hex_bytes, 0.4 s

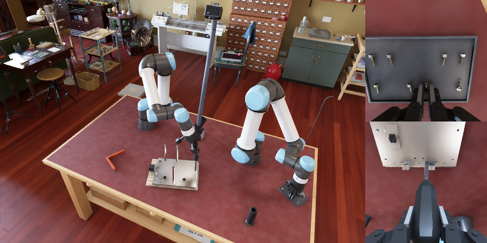R 102 1042 1070, 34 94 -3, 9 0 100, 32. L 673 1224 887, 0 100 0, 50 0 -86, 6. Camera 1252, 1 61 79, 100 -2 0

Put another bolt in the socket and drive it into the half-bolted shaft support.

800800800800800800BD3805803810800800800E45
